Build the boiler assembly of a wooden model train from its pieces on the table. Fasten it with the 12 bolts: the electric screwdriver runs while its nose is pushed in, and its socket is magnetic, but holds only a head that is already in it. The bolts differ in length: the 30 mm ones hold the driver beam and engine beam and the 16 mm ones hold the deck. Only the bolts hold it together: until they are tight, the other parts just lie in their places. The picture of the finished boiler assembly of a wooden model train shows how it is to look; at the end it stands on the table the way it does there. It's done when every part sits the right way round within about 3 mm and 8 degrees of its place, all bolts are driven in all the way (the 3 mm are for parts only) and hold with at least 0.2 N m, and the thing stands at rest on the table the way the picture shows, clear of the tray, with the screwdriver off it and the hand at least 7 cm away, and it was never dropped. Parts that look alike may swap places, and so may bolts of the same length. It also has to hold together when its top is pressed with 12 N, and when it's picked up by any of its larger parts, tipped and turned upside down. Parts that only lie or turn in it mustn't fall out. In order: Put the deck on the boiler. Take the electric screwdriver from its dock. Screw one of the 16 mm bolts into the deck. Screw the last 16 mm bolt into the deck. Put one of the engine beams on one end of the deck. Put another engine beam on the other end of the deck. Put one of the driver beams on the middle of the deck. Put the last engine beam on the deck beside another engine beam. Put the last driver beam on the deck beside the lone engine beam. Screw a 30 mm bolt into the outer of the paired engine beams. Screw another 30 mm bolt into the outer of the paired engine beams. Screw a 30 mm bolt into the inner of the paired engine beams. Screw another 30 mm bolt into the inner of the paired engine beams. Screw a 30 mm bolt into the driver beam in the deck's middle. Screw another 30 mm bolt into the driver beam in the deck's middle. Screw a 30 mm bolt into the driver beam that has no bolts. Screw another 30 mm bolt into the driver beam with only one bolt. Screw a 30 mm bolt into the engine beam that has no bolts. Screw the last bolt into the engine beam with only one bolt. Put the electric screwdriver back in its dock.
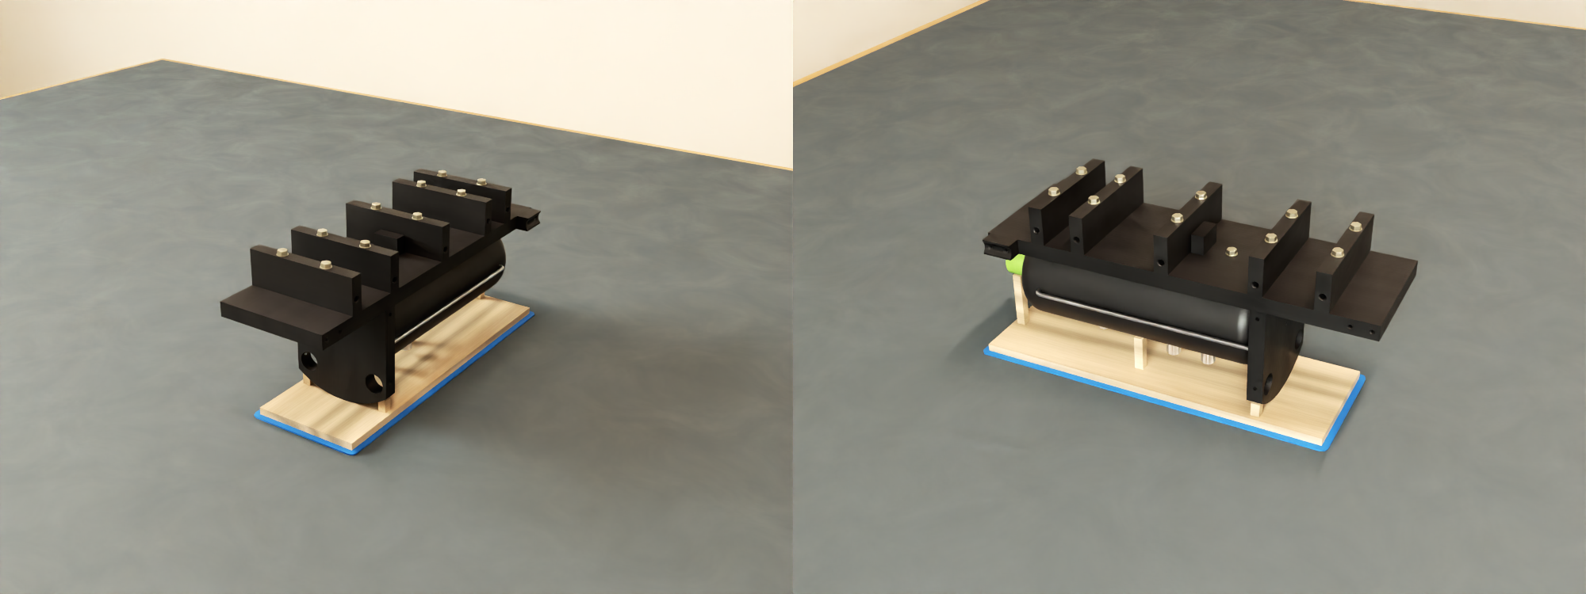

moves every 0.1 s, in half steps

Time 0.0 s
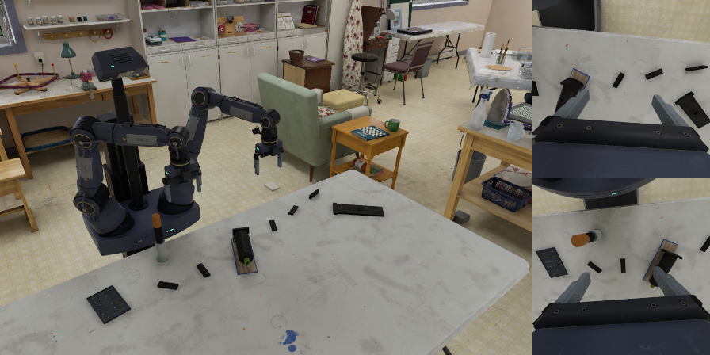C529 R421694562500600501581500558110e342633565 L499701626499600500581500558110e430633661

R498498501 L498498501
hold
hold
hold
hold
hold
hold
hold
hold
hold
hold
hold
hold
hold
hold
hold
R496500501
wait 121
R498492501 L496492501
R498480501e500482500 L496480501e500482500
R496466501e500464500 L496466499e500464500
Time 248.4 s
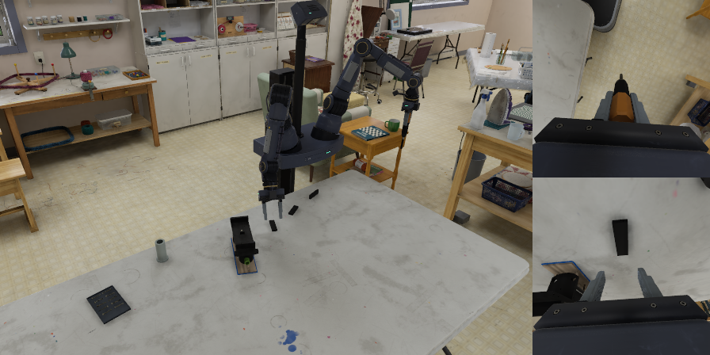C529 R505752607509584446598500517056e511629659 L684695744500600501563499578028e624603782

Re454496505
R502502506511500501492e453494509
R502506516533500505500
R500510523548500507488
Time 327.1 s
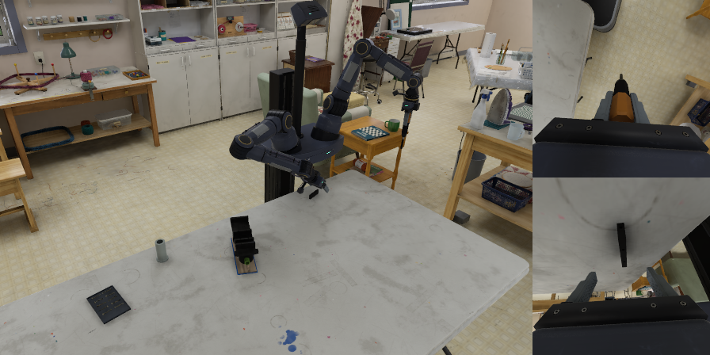C529 R566758685541575552423497564086e470685651 L684694744500600501563499578028e624604782

R496470499511516530500
R494464500514522542500
R493466498514524550500e556438478
R490470494512528557500
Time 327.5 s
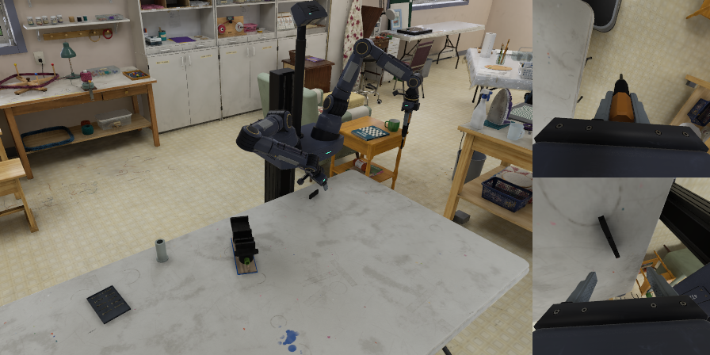C529 R565751684526580554439470573086e479672647 L684694744500600501563499578028e624604782

R490476494511532559500
R492484494507532560500
R491488492503532562500
R490492493499534563500e577468493
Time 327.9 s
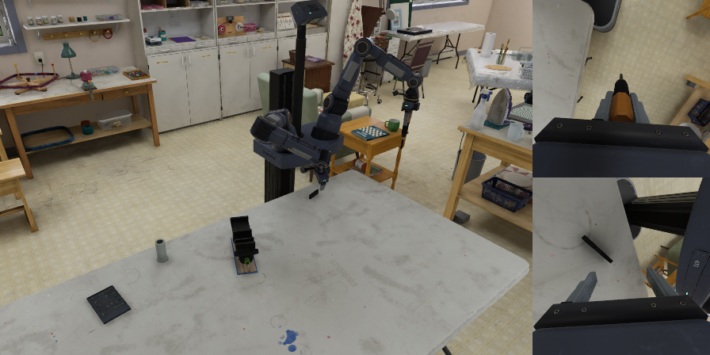C529 R563747682501583555478446581086e495659645 L684695744500600501563499578028e624603782

R488498493495534564500
R487502491491534563500
R491506490486532560500
R491512492483530559500
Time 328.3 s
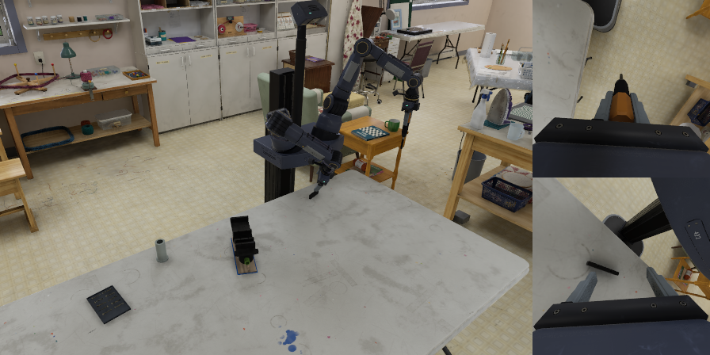C529 R561748680475581553526453584086e512654644 L684695744500600501563499578028e624603782

R490520493481528557500e579510500
R490528493478528554500
R492536494476524548500
R495540495478520540500
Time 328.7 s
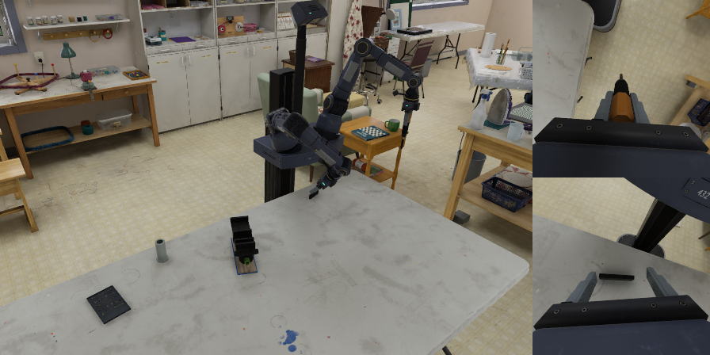C529 R560754678453574548557484581086e530658645 L685695744500600501563499578028e624603782

R496540499483514528500
R498536501490508517500
R498528501
R498520501498500501500
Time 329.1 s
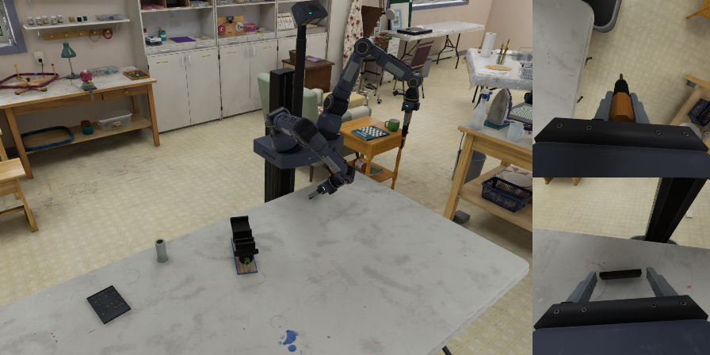C529 R559762678445570546564500577086e538664646 L685695744500600501563499578028e624603782

R498512501
R498508499
Re495510497
R498502501
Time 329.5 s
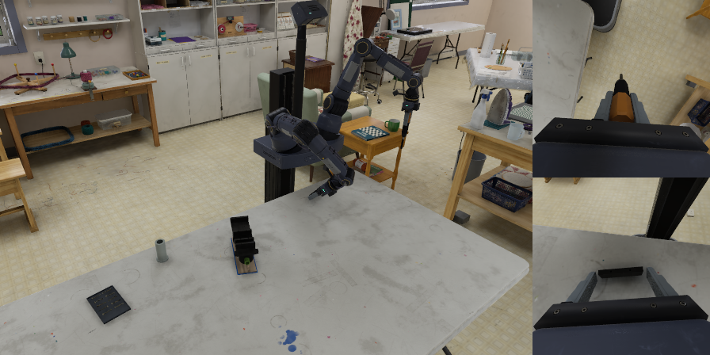C529 R559764678445571545564500577086e538665645 L685695744500600501563499578028e624604782

hold
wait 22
R498500501500500500474
hold
hold
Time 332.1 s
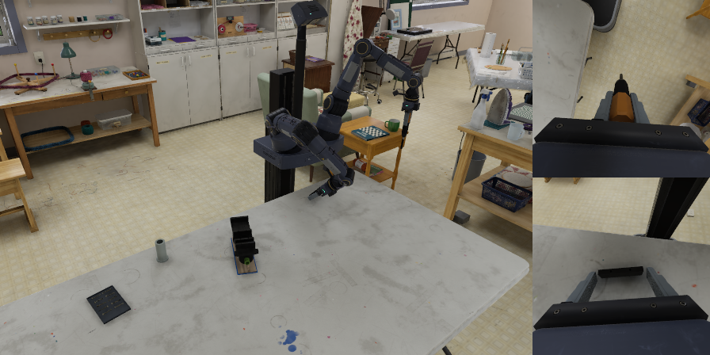C529 R559765678445571545564500577081e538666645 L685695744500600501563499578028e624604783

hold
hold
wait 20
R499498502
R499492502
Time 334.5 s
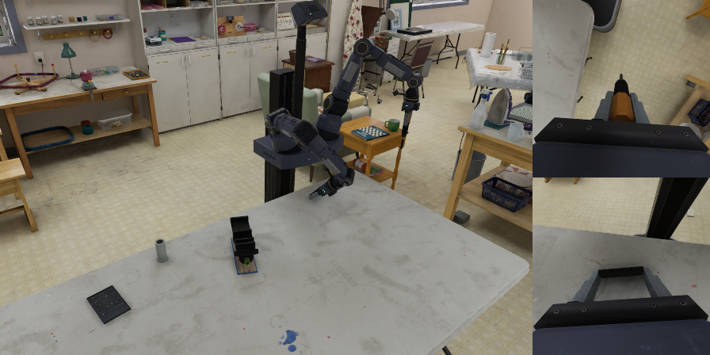C529 R559764678445571545564500577074e538666645 L685695744500600501563499578028e624604782

R498484499500502500500
R494472493500504500500
R488462487499510498500
R481456476498518499500
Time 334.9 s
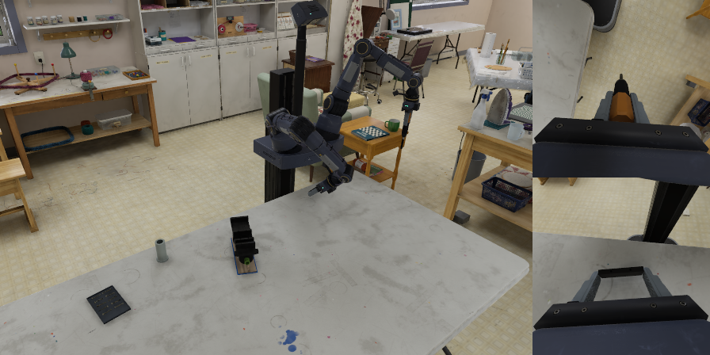C529 R558758676449571548568500573074e534661645 L685695744500600501563499578028e624604782

R476450465498526499500
R472444460499532498500
R468442455500534500500
R467442451500536500500e431464507
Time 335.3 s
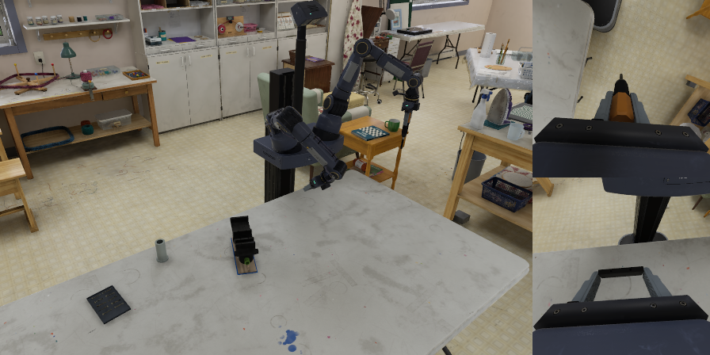C529 R552746666462572558584500555074e521651646 L684695744500600501563499578028e624604782

R467440449500536500500
R467442449502536501500
R467444451505534503500
R473448456504532501500
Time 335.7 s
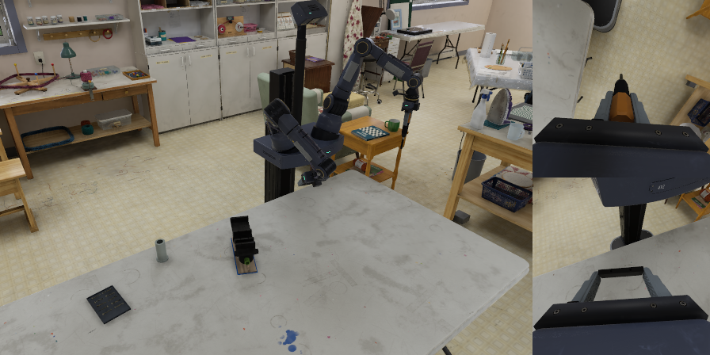C529 R545733654479571567595500530074e507644649 L684695744500600501563499578028e624603782

R479458464502526501500
R487472475502518501500
R491482484502510501500
hold
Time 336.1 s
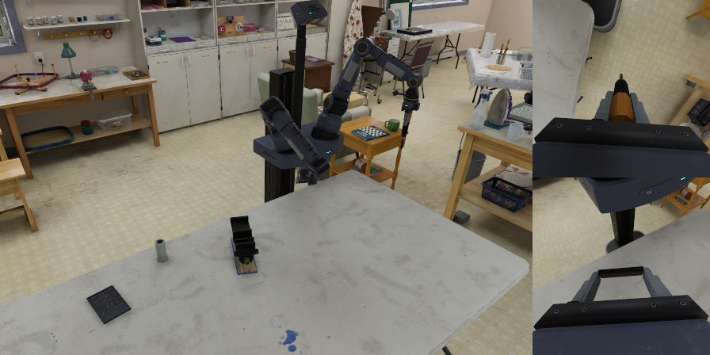C529 R543728649487569571598500519074e503641651 L684695744500600501563499578028e624603782

hold
hold
hold
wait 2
B501495500
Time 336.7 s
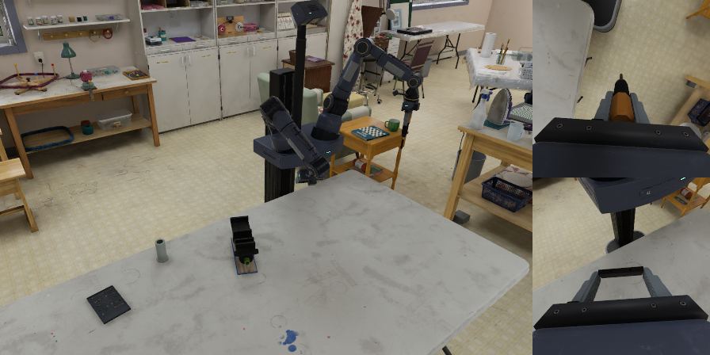C529 R543728649486569571598500519074e503641651 L684695744500600501563499577028e624603782

B502486500
B503476500
R495500497 B503467500
R496498499500502500500 B504459500
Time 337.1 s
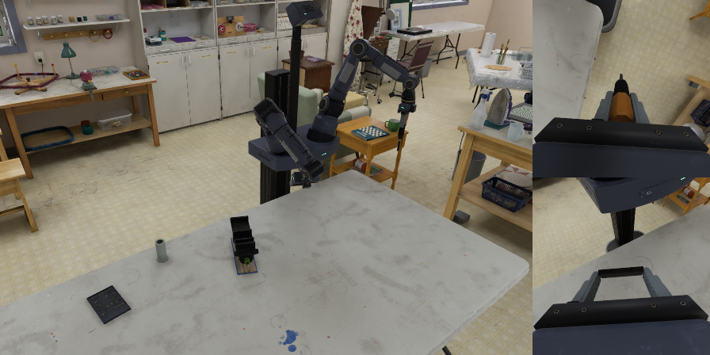C529 R534728641486569571598500519074e496641644 L676695736500600501563500577028e617603776

B506451500
B507445500
B507441500
B507436500
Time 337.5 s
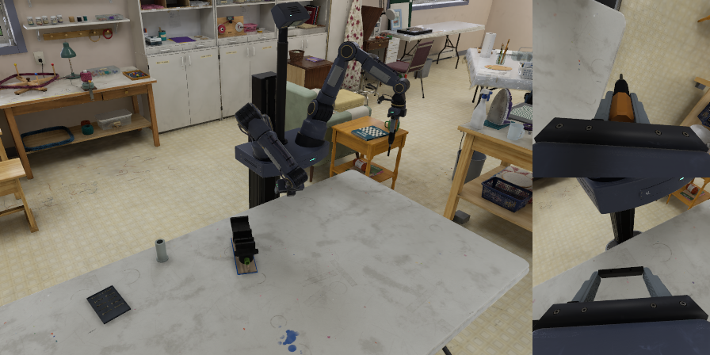C529 R516727624487569571598501518074e478641628 L657695719500600501563500577028e599603759

B507434500
R498500501 B508434500
B508435500
B507435500
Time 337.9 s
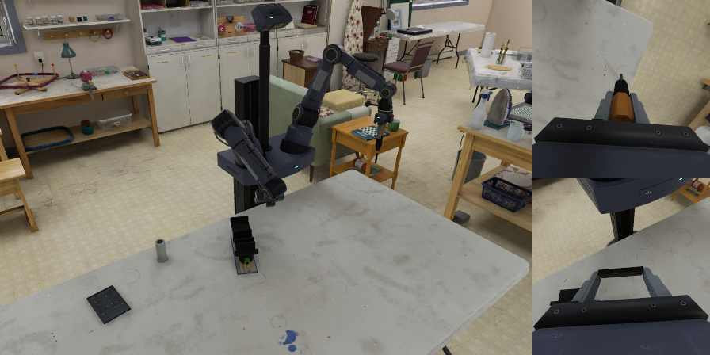C529 R494728604487569571598500518074e457641608 L636695699500600501563499578028e578603739

B507439500
B507443500
B506450500
B505457500
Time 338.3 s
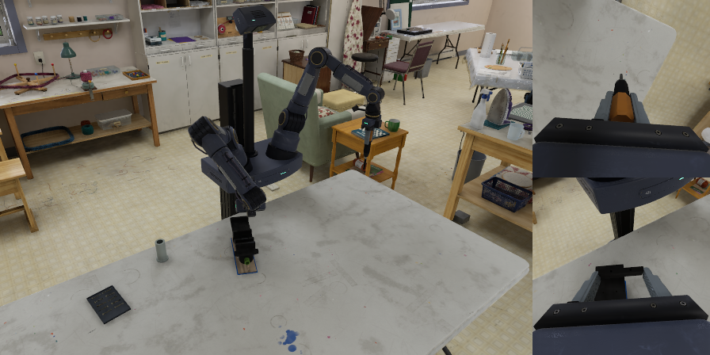C529 R476728587487569571598500518074e438641591 L618694682500600501563499578028e559603722

B504466500
B503474500
B501485500
hold
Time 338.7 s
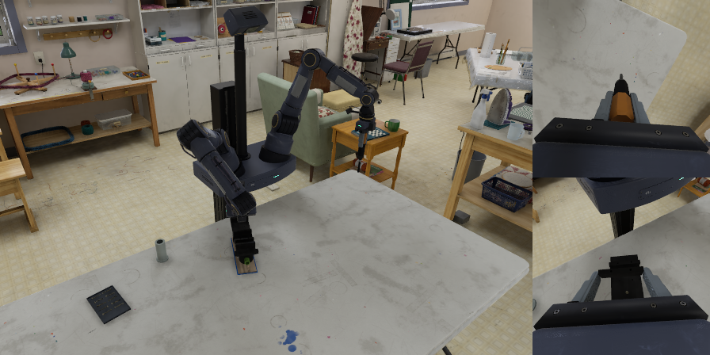C529 R469728581487569571598500518074e430641583 L611694676500600501563499577028e550603714

hold
hold
hold
hold
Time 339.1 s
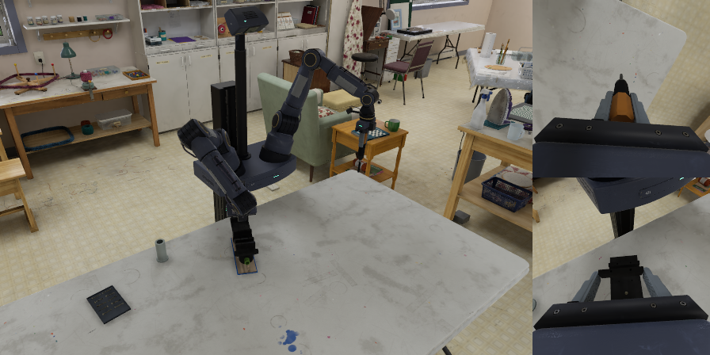C529 R469728581487569571598500518074e430641583 L611695676500600501563499578028e550603714

hold
hold
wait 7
R499500502
R501504502
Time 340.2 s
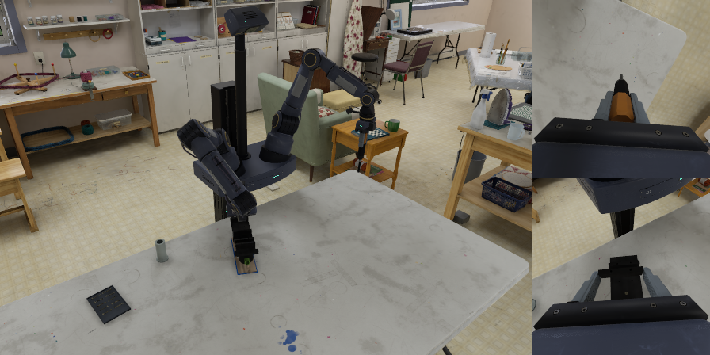C529 R469728581487569571598500518074e430641583 L611695676500600501563499578028e550603714

R502510501
R503516503
R504524505
R504530507
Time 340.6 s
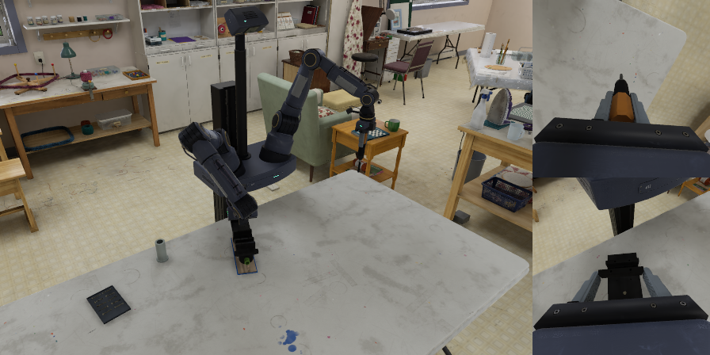C529 R470732582487569571598500518074e431643581 L611695676500600501563499578028e550603714

R504532505
R503534503
R501530502
R499520502
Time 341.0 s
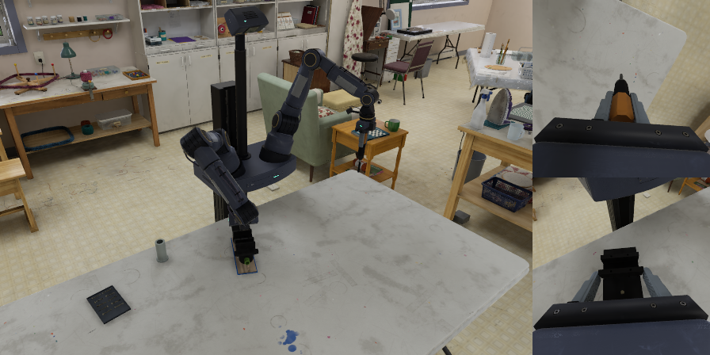C529 R471739582487569571598500518074e432648579 L611695676500600501563499578028e550603714

R498512501
R498506501
hold
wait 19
R498500501
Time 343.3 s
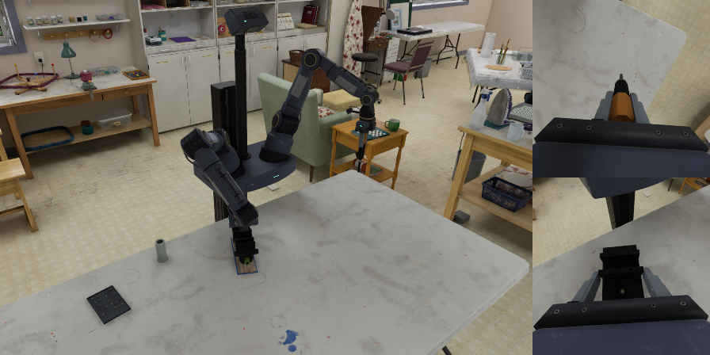C529 R471741582487569571598500518074e432649579 L611695676500600501563499578028e550603714

R498504501498500499500
R498504501
R498502501
R500502500
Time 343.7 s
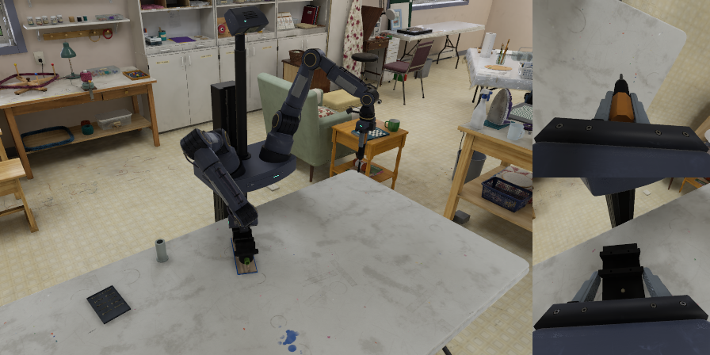C529 R471741582487570570598500518074e432649579 L611695676500600501563499578028e550603714

R500502500
hold
R501500502
R499500504
hold
